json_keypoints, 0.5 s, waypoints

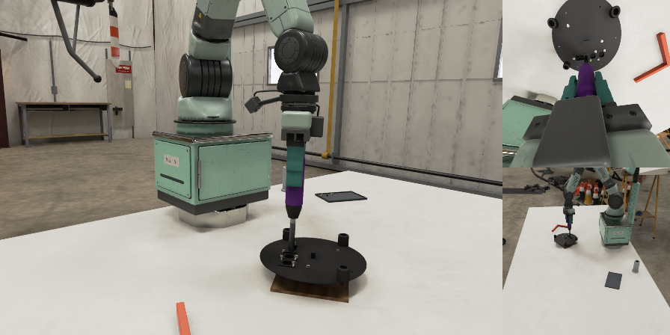R 361 -72 947, 0 -1 -100, 61 -79 0, 34. Camera 806 -572 1091, -74 65 -19, 66 75 2
{"arm": {"points": [361.0, -71.4, 1066.7, 344.6, -50.9, 946.6, 377.1, -93.5, 946.9]}}

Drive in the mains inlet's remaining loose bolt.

{"arm": {"points": [360.4, -71.5, 1063.1, 354.6, -64.2, 943.1, 366.7, -80.1, 943.2]}}
